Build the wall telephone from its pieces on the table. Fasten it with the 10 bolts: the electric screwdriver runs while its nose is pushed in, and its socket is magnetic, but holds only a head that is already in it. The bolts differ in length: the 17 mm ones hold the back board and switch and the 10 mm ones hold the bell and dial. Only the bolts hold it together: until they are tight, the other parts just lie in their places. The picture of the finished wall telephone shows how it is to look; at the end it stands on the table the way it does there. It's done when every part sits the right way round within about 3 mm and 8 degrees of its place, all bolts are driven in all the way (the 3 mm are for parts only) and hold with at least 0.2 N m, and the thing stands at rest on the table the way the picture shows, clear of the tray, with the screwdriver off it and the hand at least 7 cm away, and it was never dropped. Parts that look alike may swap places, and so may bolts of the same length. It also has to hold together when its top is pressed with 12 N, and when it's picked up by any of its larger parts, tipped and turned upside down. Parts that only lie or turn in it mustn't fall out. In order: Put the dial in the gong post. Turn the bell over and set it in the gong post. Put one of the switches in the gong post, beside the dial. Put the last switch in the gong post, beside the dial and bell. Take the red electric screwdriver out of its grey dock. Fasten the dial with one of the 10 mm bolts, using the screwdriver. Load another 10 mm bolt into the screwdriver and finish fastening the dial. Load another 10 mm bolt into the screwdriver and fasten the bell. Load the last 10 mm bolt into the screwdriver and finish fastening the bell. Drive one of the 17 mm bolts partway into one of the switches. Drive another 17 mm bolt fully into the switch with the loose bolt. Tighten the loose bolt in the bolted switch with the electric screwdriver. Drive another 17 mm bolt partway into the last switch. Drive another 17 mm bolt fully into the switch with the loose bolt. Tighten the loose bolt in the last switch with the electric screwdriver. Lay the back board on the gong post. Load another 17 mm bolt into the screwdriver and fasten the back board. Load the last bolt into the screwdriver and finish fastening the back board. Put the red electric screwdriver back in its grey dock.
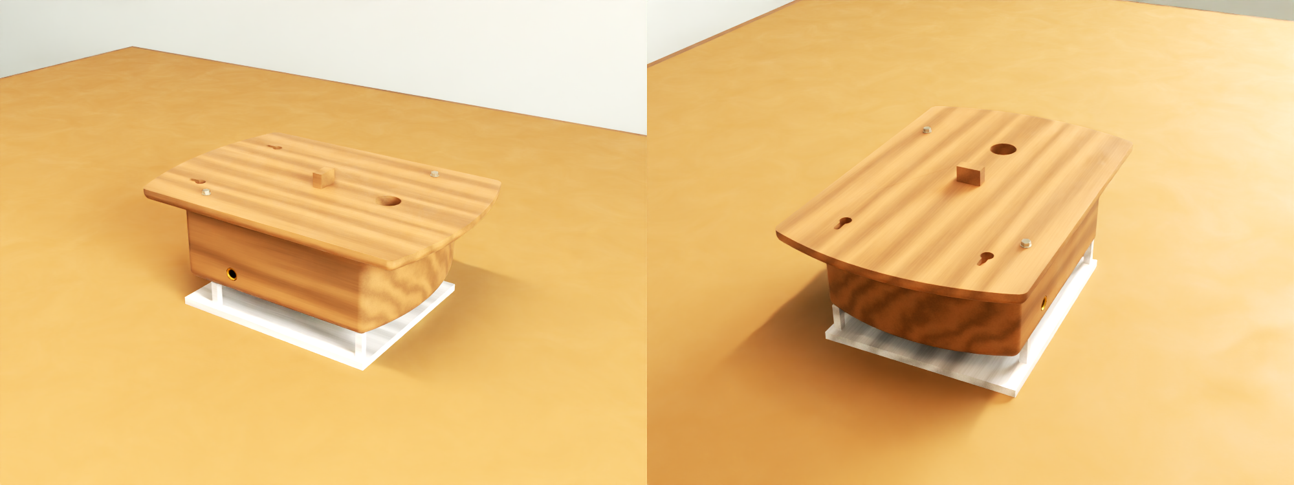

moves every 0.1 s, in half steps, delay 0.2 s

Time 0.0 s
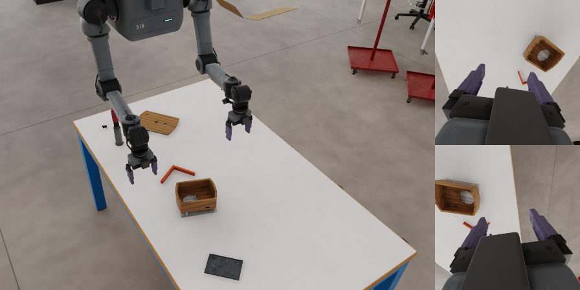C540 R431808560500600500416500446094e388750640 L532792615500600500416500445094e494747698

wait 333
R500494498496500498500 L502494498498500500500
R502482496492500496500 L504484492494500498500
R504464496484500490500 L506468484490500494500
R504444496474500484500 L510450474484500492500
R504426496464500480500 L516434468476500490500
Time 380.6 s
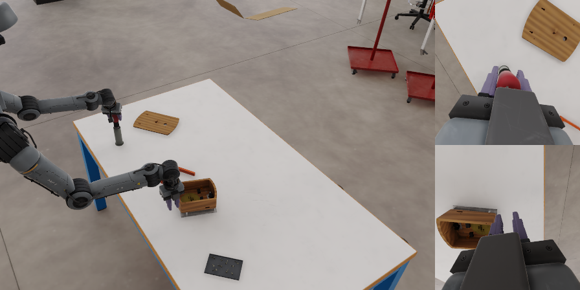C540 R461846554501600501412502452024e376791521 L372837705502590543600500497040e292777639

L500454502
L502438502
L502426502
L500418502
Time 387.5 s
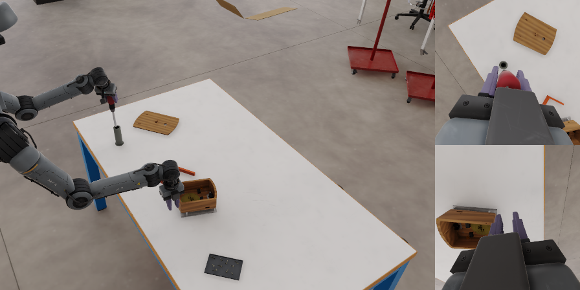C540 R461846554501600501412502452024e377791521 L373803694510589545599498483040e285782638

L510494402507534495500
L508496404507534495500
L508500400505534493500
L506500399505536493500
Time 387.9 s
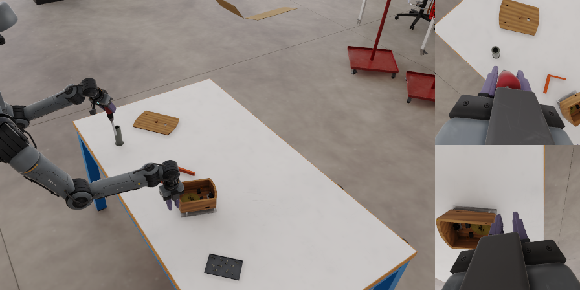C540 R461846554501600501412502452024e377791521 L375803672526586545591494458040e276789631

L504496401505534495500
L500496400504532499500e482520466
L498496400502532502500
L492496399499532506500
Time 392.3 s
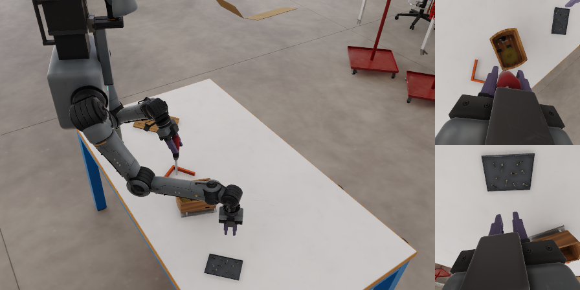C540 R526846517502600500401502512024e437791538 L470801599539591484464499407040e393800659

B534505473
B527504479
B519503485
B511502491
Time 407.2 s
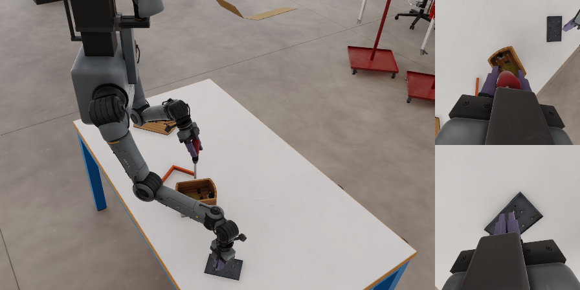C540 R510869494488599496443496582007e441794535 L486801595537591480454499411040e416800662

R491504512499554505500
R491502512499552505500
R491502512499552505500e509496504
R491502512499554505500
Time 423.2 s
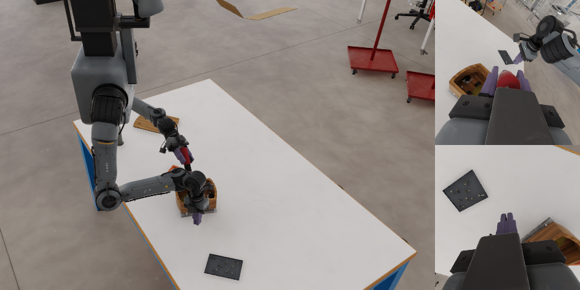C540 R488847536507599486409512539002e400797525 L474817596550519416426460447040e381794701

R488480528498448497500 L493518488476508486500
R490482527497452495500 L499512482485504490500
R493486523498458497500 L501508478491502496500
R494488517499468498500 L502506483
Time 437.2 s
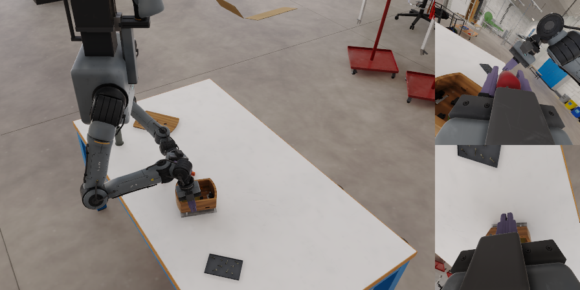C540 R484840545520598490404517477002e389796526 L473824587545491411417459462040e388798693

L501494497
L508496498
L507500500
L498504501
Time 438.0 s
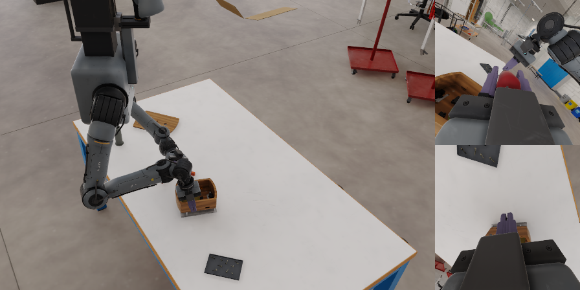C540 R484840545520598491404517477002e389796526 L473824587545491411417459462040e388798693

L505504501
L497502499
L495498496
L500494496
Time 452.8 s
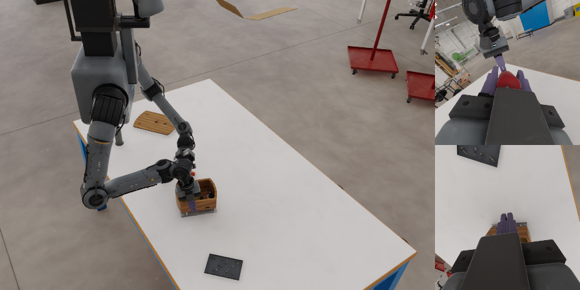C540 R484841546520598491404517477013e390796526 L470825586500497400421562498040e423792706

R500496500 L499496503
R497486502 L495494512
R495474503 L493492520
R493468504e502494483 L494490525
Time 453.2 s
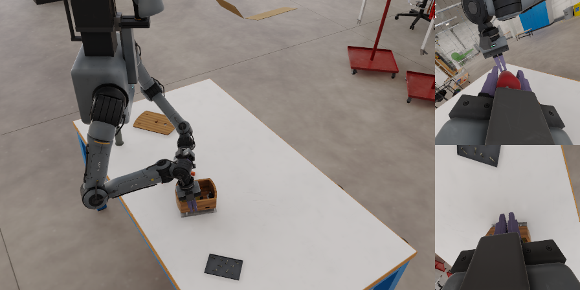C540 R484840546520598491404517477008e390796525 L470825586500497400421562498040e422792707

R493470504 L494490522
R497482502
L498498501
hold
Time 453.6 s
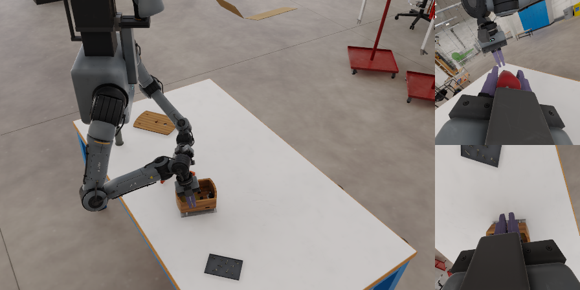C540 R483834547520598491404517477008e390794521 L468823591500497400421562498040e421791711

R500500500
hold
hold
hold
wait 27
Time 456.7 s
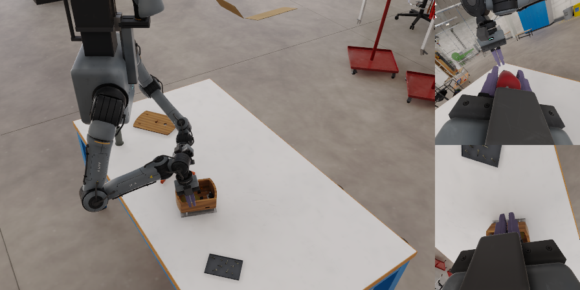C540 R483833546520598491404517477008e390794521 L468823591500497400421562498040e421791711

hold
hold
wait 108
R499500503500496500500 L502496499500498500500
R496504509497492499500 L504490500502492503500
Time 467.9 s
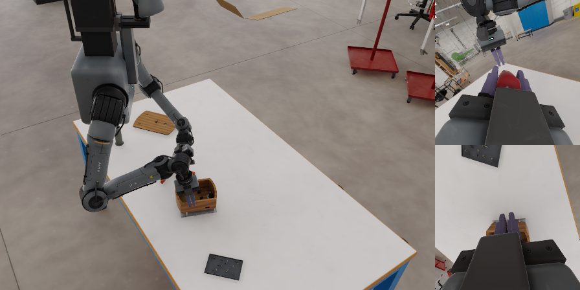C540 R483833546520598491404517477008e390794521 L468823591500497400421562498040e421791711

R491510517492484498500 L509482499506484506500
R486518527488474495500 L515472498510476508500
R483522538484464493500 L523462496513468513500
R477524548482456492500 L528454497516460516500
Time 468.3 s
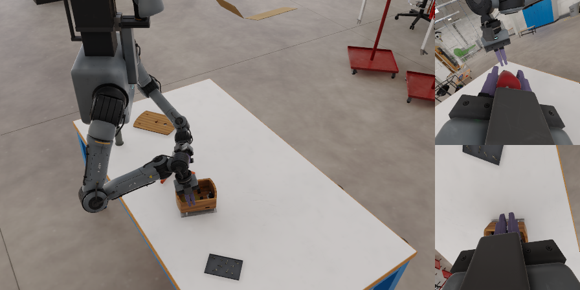C540 R481835549522597488407517467008e391792515 L470821591509501400420559493040e414791713

R477526551480452493500 L533450497517456518500
R476528554480450493500 L531448498518456519500
R475528552481450495500 L531448501517458518500
R474526550481454495500e617466482 L529450502516458516500
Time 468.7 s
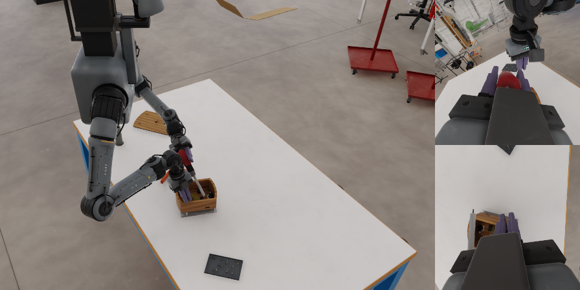C540 R476841560532593483424514436008e411781495 L476811590538518409417550475040e402793712

R474526550483456494500 L524458502517460518500
R477530544485460495500 L522468501519464524500
R483534538487468498500 L520480502517470529500
R488534530490476499500 L515496505516474535500
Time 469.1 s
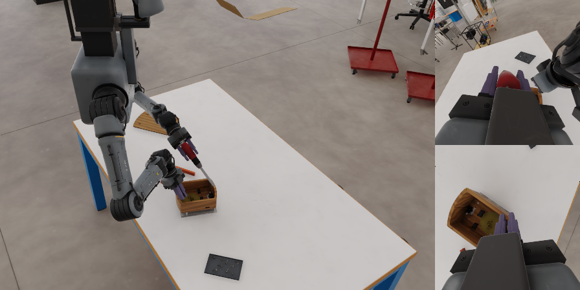C540 R471847570543589482452506413008e439773495 L482801591560537429421543456040e396798699

R491530519495486499500 L509510507517478541500
R497524506 L506518506518482543500
R500518500 L506520506516484544500
R500510500 L507522508515484545500
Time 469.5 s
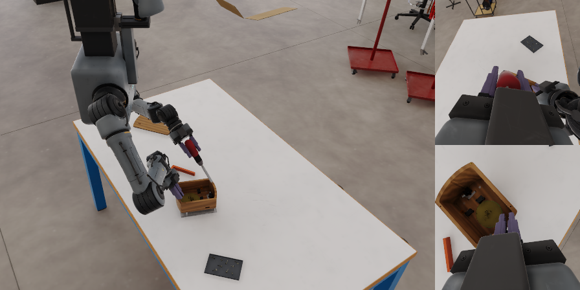C540 R468854576547587483465501406008e449773502 L484801592556564448420526445040e401801683

R500508500 L504526507515484542500
L504532507514486536500
L503538505511490526500
L499546503506494518500
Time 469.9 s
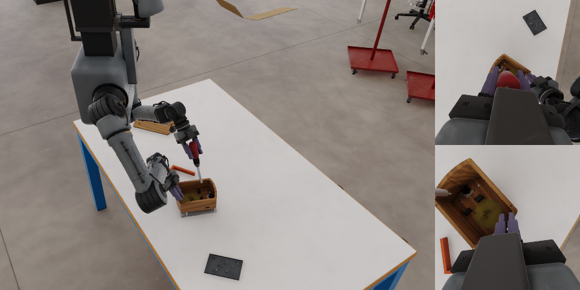C540 R468855576547587483465501406008e449773502 L485807594537585462422506437040e406801668

R500508500500498500500 L499550503503498510500
L498548501
L498542501
L498530501
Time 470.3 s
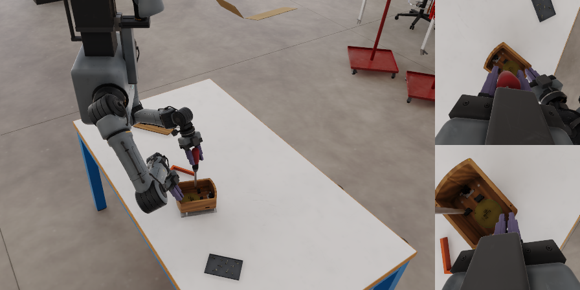C540 R468855576547587483466501406008e450773502 L486818594528590467424499435040e404801664

L498518501
L499506503
hold
hold
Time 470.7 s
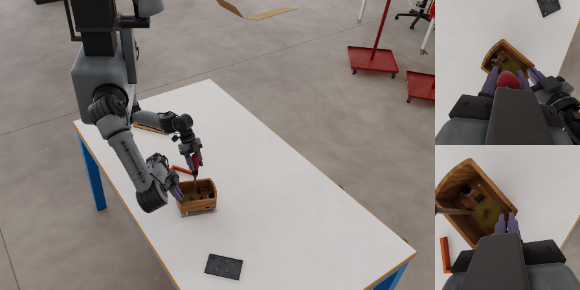C540 R468855576547587484466501406008e450773502 L486824594528590467424500435040e401801665

hold
hold
hold
hold
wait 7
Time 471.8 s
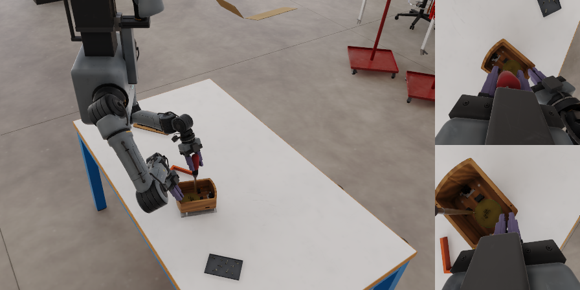C540 R468855576547587484466501406008e450773502 L486824595528590467424500435040e401801665

hold
hold
hold
hold
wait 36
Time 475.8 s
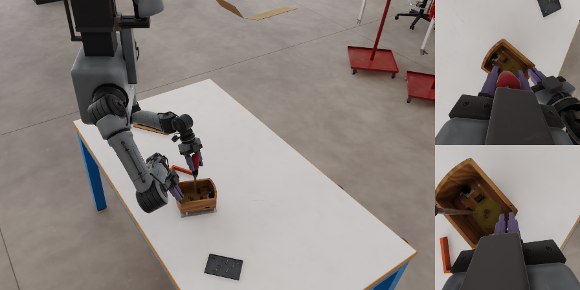C540 R468855576547587484466501406008e450773502 L486824595528590467424500435040e401801665

hold
hold
hold
hold
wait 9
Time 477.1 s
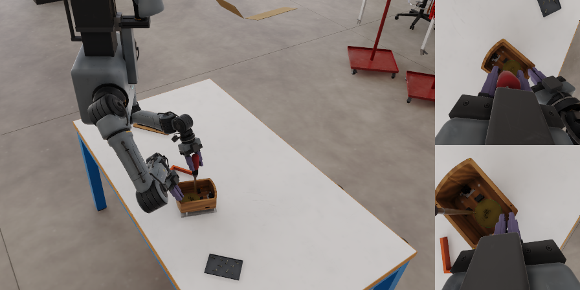C540 R468855576547587484466501406008e450773502 L486824595528590467424500435040e401801665

hold
hold
hold
hold
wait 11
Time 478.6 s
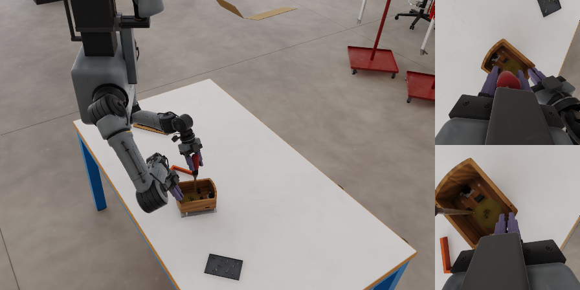C540 R468855576547587484466501406008e450773502 L486824595528590467424500435040e401801665

hold
hold
hold
hold
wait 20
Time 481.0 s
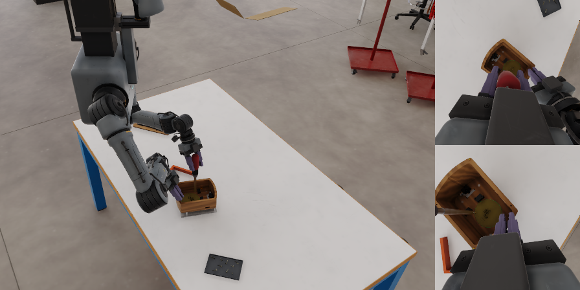C540 R468855576547587484466501406008e450773502 L486824595528590467424500435040e401801665

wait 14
L499504503
L499508503
L501510502
L501510502
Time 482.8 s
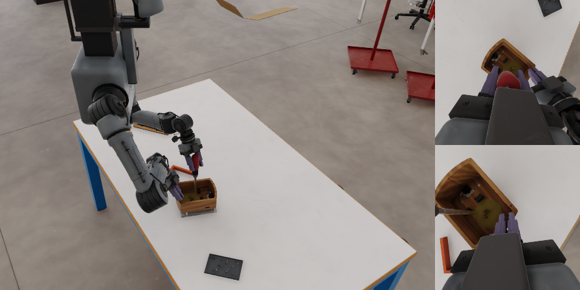C540 R468855576547587484466501406008e450773502 L486825595528590467424500435040e401801665

L499508503
L499506503
L499504503
L500504500
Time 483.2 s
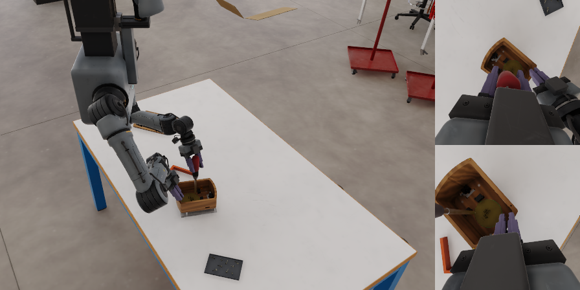C540 R468855576547587484466501406008e450773502 L486827595528590467424500435040e400801664

L500504500
hold
L499500503
hold
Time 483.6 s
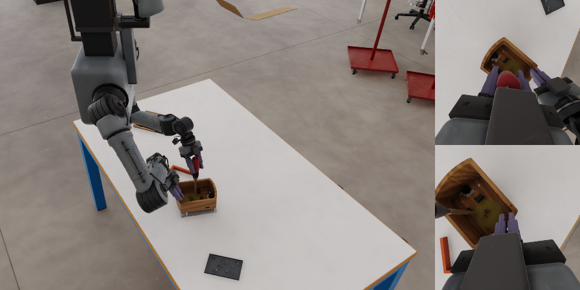C540 R468855576547587484466501406008e450773502 L486828595528590467424500435040e400801664

hold
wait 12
L500502500
L498506501
L499506503
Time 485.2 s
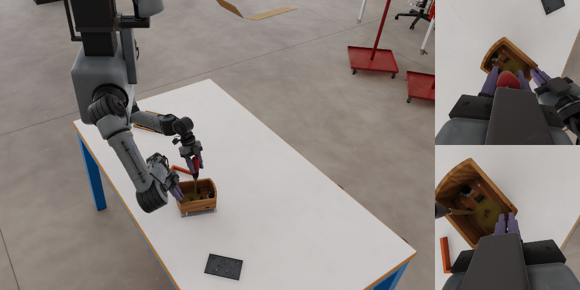C540 R468855576547587484466501406008e450773502 L486828595528590467424500435040e400801664

L499508503
L498512501
L498514501
hold
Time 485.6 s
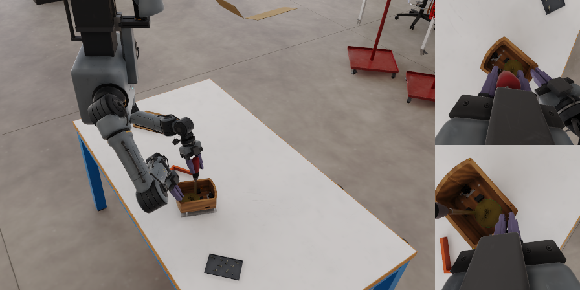C540 R468855576547587484466501406008e450773502 L486829595528590467424499435040e399801664

L498512501
L498510501502500499500
L498510501
hold
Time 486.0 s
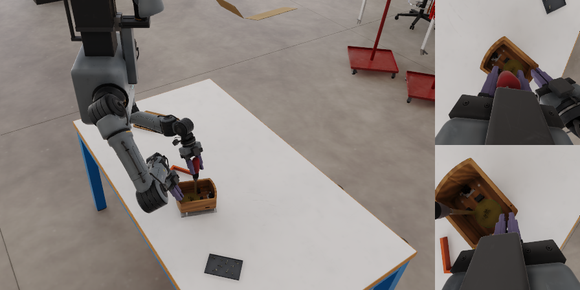C540 R468855576547587484466501406008e450773502 L486830595528590467424499435040e399801664

L498512501
hold
hold
hold
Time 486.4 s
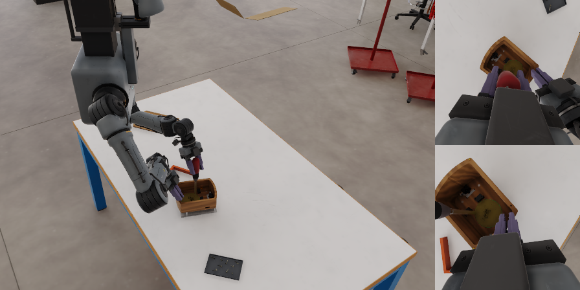C540 R468855576547587484466501406008e450773502 L486830595528590468424500435040e400801664

hold
hold
hold
hold
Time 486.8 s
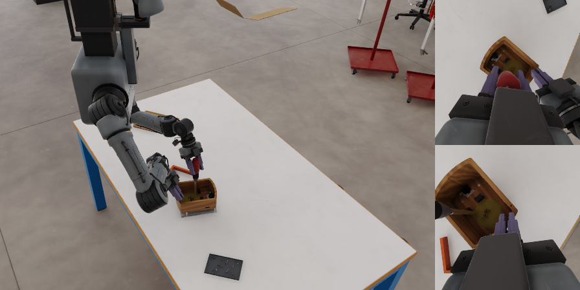C540 R468855576547587484466501406008e450773502 L486830595528590468424500435040e399801664

hold
hold
L497512502
hold
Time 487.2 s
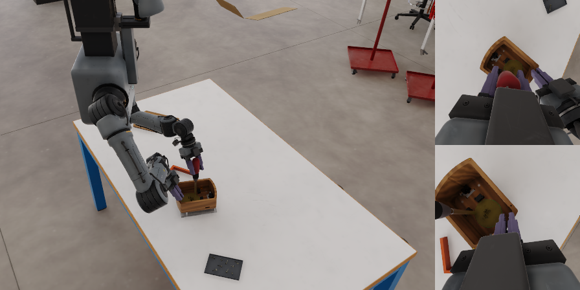C540 R468855576547587484466501406008e450773502 L486830595528590468424500435040e399801664

hold
hold
hold
hold
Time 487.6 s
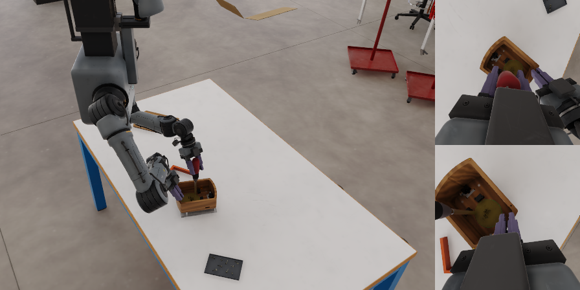C540 R468855576547587484466501406008e450773502 L486830595528590467424500435040e399801665

L499510503
hold
L498512501
hold
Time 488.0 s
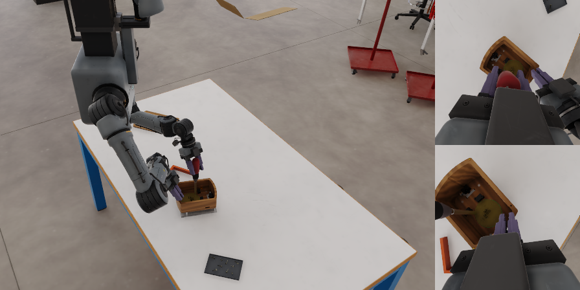C540 R468855576547587484466501406008e450773502 L486830595528590467424499435040e399801664

hold
hold
hold
hold
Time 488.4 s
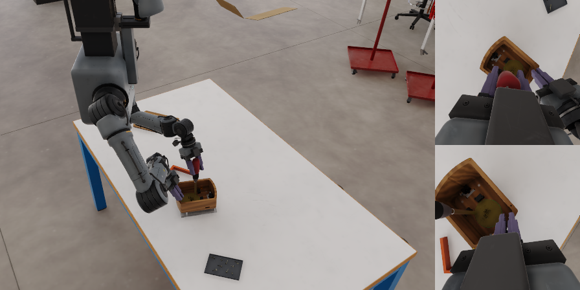C540 R468855576547587484466501406008e450773502 L486830595528590468424500435040e399801664

hold
hold
hold
hold
